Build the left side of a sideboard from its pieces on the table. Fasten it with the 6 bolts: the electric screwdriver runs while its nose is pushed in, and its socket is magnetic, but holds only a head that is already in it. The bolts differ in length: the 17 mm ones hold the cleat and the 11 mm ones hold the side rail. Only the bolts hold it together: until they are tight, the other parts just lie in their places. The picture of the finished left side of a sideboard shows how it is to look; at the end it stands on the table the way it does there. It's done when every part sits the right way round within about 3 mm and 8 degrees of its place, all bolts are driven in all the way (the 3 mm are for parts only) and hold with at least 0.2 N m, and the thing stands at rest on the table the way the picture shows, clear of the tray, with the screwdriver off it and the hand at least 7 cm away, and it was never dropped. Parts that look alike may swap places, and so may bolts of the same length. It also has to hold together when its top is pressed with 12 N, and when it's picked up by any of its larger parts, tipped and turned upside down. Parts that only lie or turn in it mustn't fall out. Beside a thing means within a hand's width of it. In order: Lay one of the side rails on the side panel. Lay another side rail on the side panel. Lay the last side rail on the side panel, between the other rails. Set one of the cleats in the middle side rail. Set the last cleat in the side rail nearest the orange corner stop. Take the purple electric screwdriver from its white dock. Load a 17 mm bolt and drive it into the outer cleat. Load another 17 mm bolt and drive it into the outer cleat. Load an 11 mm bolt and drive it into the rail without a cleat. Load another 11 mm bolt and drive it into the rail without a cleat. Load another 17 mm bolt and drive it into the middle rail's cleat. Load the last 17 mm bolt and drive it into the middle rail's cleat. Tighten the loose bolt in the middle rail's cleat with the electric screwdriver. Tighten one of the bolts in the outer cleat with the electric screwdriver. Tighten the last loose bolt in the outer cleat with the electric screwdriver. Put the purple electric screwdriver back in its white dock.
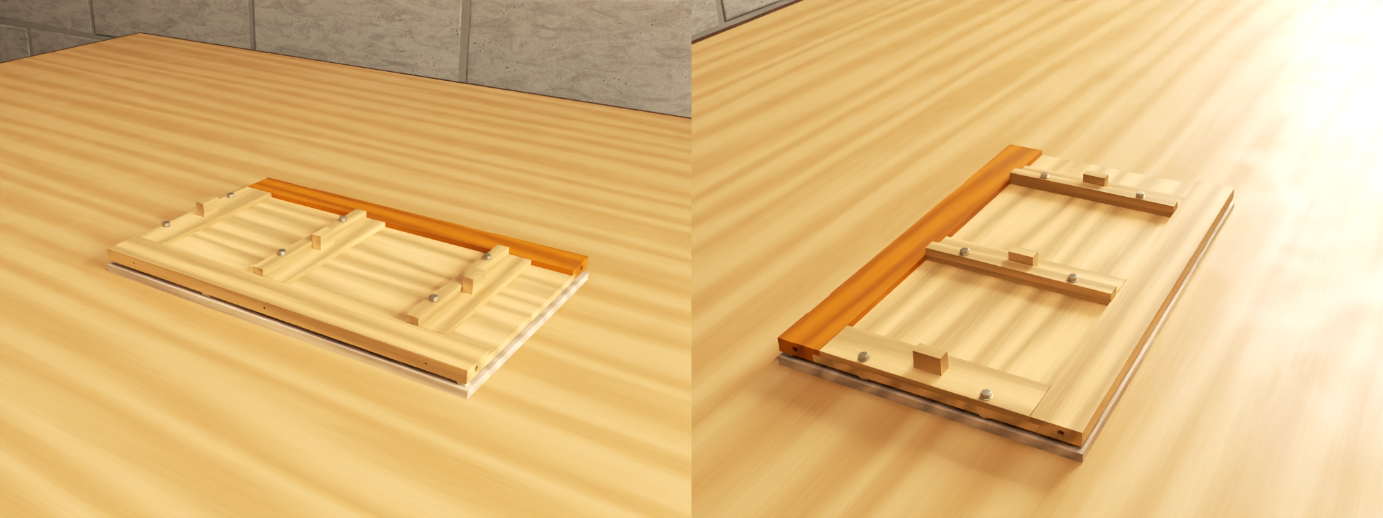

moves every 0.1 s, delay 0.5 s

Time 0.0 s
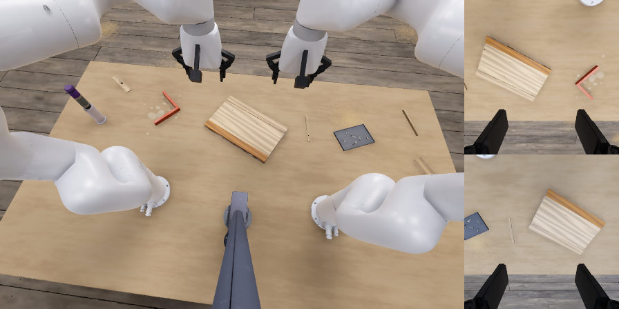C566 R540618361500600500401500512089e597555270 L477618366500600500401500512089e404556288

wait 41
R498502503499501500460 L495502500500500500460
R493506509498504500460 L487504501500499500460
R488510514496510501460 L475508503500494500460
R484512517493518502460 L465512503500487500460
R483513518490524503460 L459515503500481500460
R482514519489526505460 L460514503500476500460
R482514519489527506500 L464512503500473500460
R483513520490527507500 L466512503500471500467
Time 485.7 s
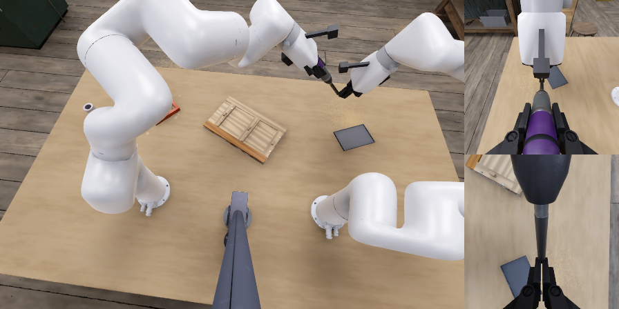C566 R600650377470595503512500599002e640580271 L569625381577563491488500401029e457564307

hold
hold
hold
hold
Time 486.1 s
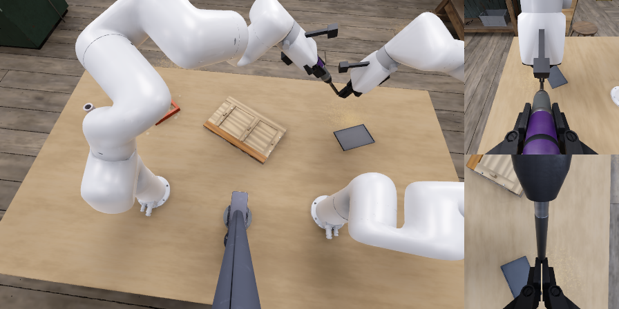C566 R600650378470595504512500599002e641580271 L568624381577563491488500401029e456564307

hold
hold
hold
hold
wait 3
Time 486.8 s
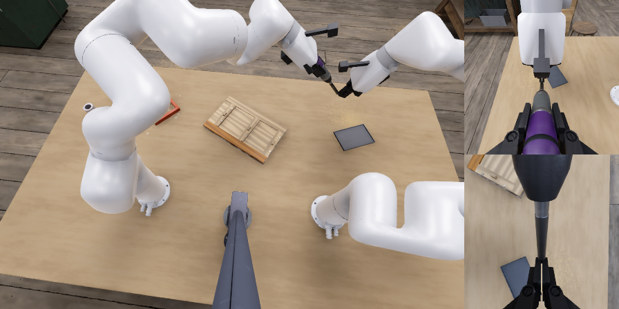C566 R600650378469595504511500599002e641580271 L568624381577563491488500401029e456564307

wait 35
L500500501
hold
hold
R499501500500500500514
R499501500500500500505 L500499500
hold
hold
hold
L499500501
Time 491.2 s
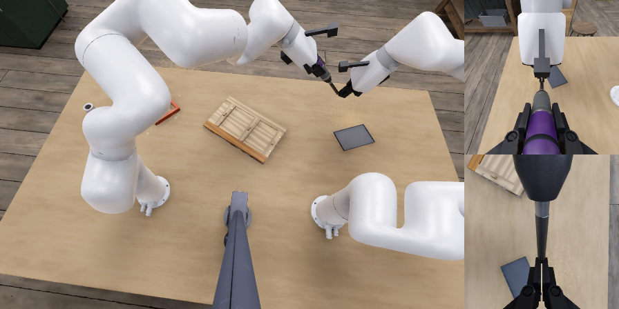C566 R599650378469595504512500599002e641580271 L568624382577563491488500401029e456564307

R501498500 L498499501
R503491499 L492495502
R503484496 L485490502500500501500
R490486488500498503500 L473490500500500504500
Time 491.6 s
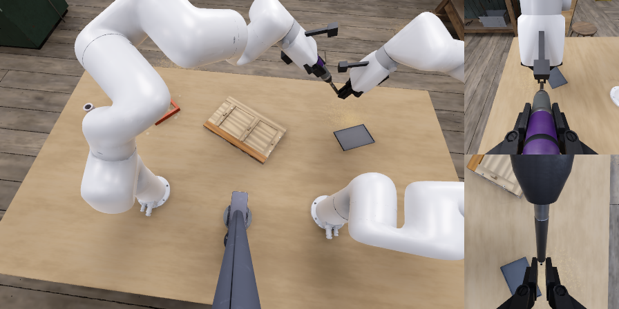C566 R599650378469595504511500599011e641580271 L568624382577563491488500401029e456564307

R474495479500496506500 L466496496501500508500
R463510474500495509500 L466502494502500513500
R461519474501494512495e514522487 L470506492502500516500e486494493
R458524474500493513500 L471508492501500518500
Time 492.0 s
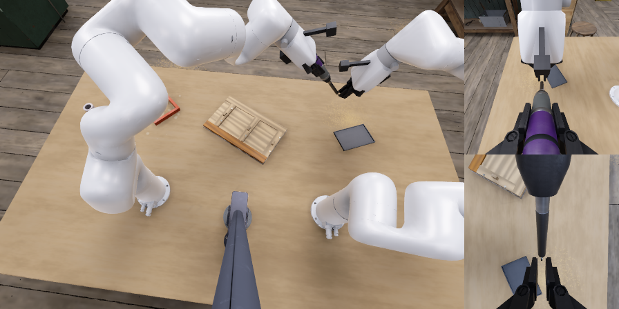C566 R600647377469595504512500599011e640580270 L565622382577563491488500401029e454563307

R458523476500493513500 L471510492501500519500
R456522475500493513500 L470510493502500519500
R457523474500493513500e513524499 L472511490502501519500
R456523475500493513500 L472512490502501519500
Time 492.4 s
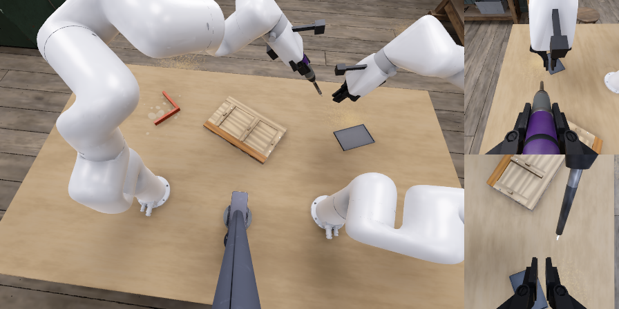C566 R587649368458591502505500600011e644585264 L552622380566575493488501401029e445558305

R458523477499494513500 L472511491502500519500
R462522480499494511500 L472512491502500519500
R469521484500496508500 L472512492502500518500
R478516490500498505500 L474515493502500514500
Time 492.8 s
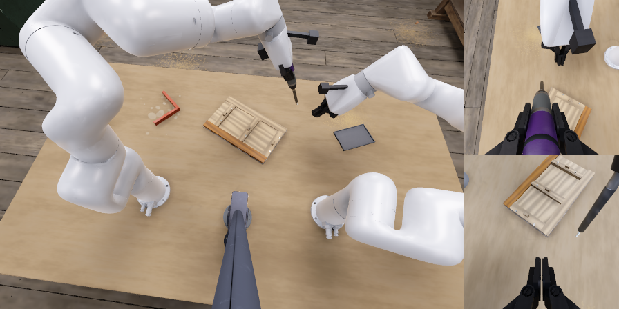C566 R567659356441581496493500600002e649593263 L539627377541591495488500401029e441557303

R484513494 L475517494501500510500
R491509499 L482517495
R493506499 L490514496500500502500
R497503500 L496511497
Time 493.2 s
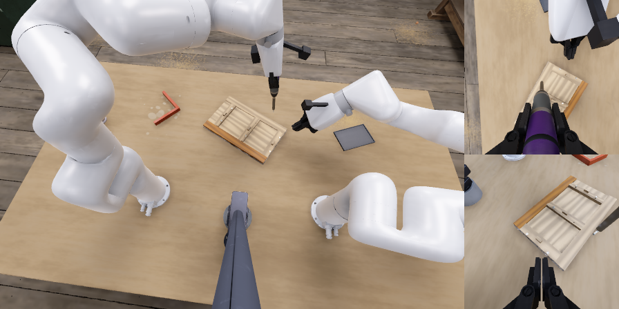C566 R553668349431572490486500599002e652599269 L527632373517598498488500401029e439556303

L498509499
hold
hold
L501499500
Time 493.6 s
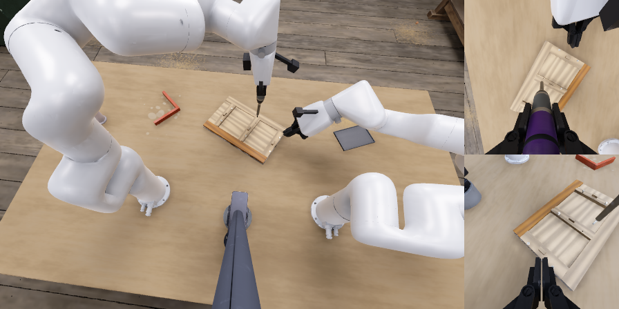C566 R549671348430571490486500599002e653599273 L521639371511599499488500401029e435556303

hold
hold
hold
hold
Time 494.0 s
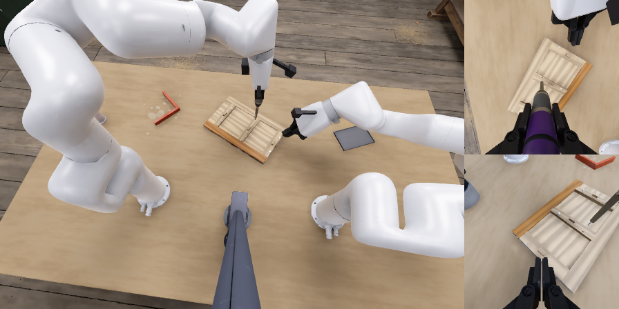C566 R549672348430571490486500599002e653599273 L521641371511599499488500401029e436556303

hold
hold
hold
hold
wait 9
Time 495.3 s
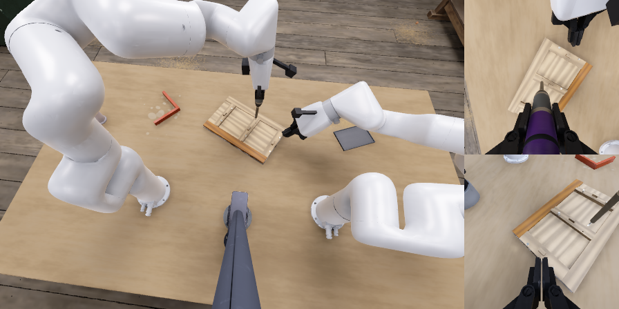C566 R549672348430571490486500599002e653599273 L521641371511599499488500401029e436556303

hold
R494503499 L501502500
R487508498 L503506499
R479514496 L503509499
R477516497 L502508499
R480515496 L500505500
R488513498 L500504499
R495511500 L500503499
R498509500 L500503500
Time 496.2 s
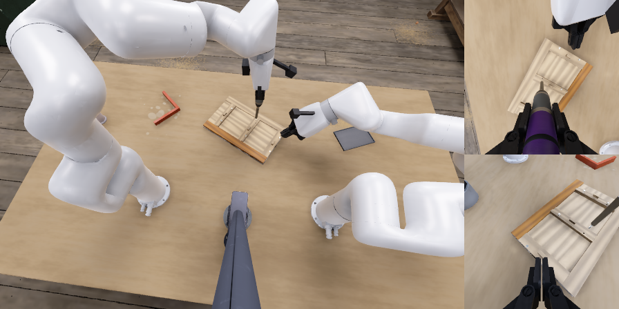C566 R545674347430571490485500599002e652598279 L522643371511599499488500401029e437556303

R500507501
R500504500 L500501500
R501502500
R500502500 L499501499
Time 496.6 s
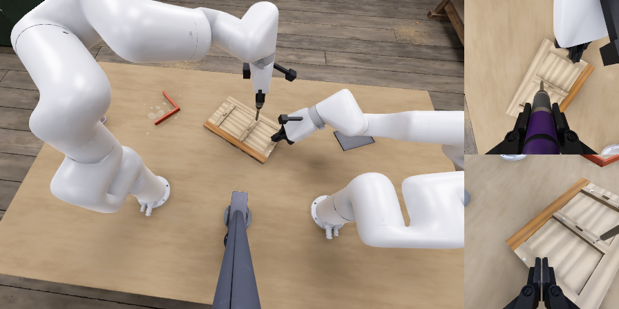C566 R538680346430571489485500599002e650596288 L522645371511599499488500401029e438556303

hold
hold
L501500500
L500500501
